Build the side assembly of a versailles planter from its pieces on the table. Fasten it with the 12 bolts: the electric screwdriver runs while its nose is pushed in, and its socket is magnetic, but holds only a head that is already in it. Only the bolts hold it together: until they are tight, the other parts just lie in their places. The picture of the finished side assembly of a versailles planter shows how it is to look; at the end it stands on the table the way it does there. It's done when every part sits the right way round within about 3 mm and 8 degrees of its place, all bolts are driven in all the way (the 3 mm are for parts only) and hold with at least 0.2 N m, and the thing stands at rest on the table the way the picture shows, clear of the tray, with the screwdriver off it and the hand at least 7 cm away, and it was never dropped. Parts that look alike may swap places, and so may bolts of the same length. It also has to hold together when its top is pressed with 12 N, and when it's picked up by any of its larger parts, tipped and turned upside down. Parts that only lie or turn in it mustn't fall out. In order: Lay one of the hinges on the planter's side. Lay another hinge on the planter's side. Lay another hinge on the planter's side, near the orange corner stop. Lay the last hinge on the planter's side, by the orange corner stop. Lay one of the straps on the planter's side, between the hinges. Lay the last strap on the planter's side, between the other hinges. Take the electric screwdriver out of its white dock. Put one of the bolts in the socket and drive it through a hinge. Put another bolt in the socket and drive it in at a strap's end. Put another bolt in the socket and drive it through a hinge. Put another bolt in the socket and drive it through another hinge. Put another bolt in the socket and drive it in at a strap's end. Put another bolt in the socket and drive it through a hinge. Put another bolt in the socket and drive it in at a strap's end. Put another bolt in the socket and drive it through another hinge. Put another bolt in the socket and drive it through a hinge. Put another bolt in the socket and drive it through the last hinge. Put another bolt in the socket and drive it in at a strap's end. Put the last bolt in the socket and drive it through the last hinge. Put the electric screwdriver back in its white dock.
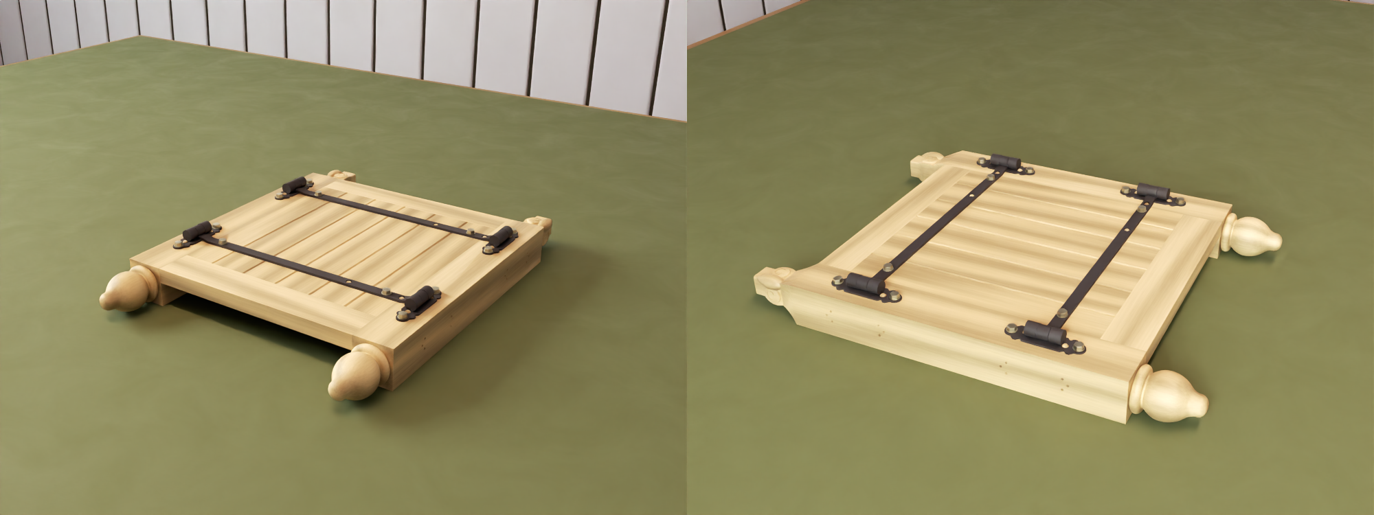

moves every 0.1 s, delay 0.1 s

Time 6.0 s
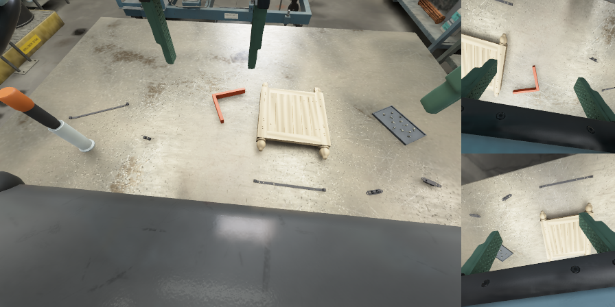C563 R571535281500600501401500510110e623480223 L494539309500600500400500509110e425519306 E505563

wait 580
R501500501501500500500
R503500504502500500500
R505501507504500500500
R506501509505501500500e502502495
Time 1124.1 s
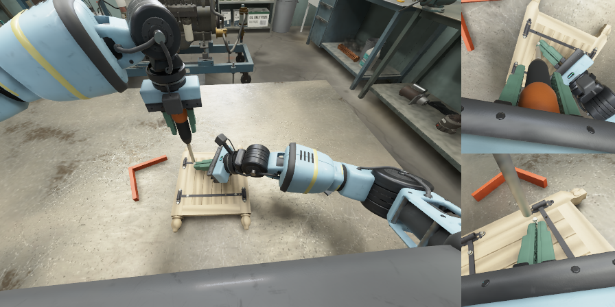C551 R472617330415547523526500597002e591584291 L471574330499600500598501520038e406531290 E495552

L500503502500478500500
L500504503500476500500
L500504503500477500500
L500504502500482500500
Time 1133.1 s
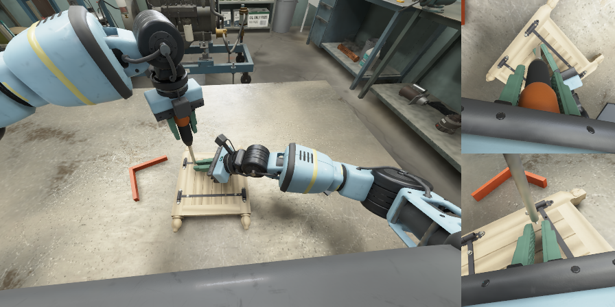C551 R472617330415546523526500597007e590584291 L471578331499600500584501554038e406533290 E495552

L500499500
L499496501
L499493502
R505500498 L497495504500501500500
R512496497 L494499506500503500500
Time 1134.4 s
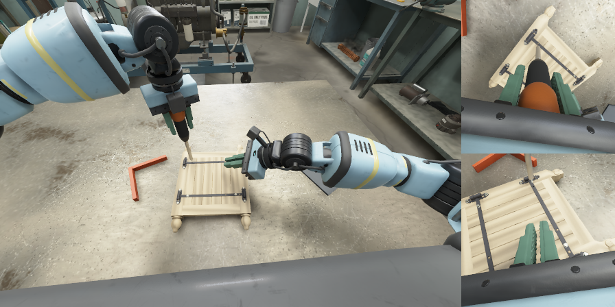C551 R500608328423559525521487597007e614569286 L468578335499600500586501550038e406532290 E495552

R551505507509491477500
R552505508508490476500
R552506508506489476500e513477495
R553506509505489477500
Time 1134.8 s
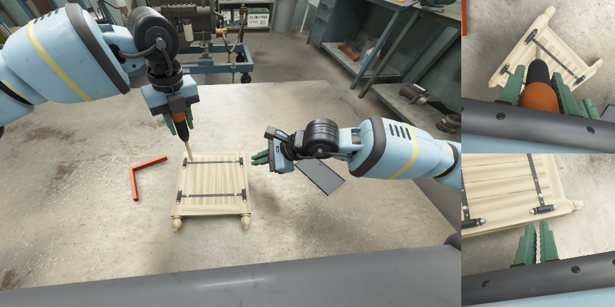C551 R523610331444579526500469595007e622558283 L468578335499600500586501550038e406533290 E495552

R551505509505488477500
R550504508504488477500
R552504507502487477500
R554504506501487477500e506487495 L500499500
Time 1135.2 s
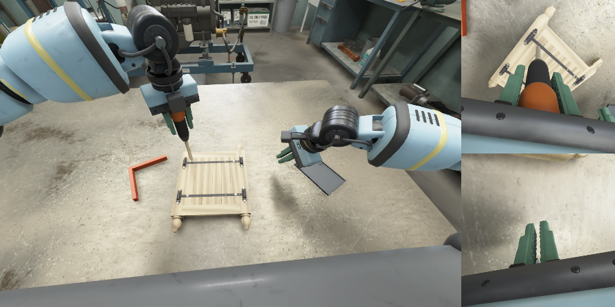C551 R546612334469592524472467590007e627550280 L468577335499600500586501550038e406532290 E495552

R553502508500487477500
R552501510499487478500
R551503510498487479500
R549504508497488480500
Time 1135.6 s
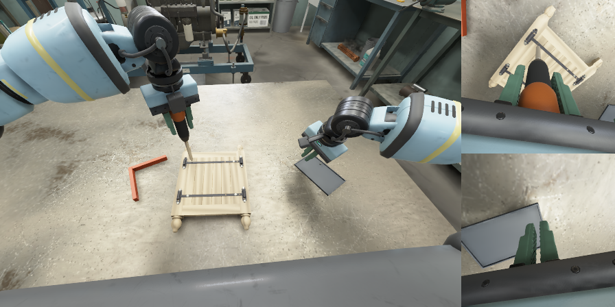C551 R569613338497598521445481581007e629546278 L467578335499600500586501550038e406532290 E495552

R538506506497491484500
R525508504498494489500
R512508502499497495500
R504507500
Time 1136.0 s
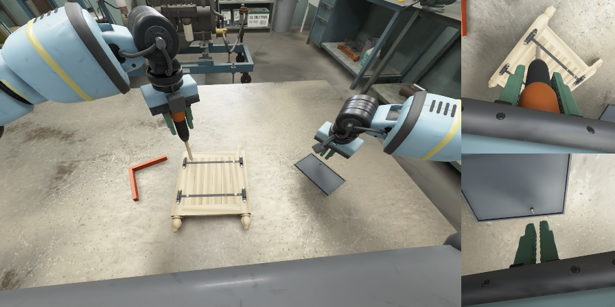C551 R586615341518597518431499573007e629546278 L468578335499600500586501550038e406532290 E495552

R501504500
hold
hold
hold
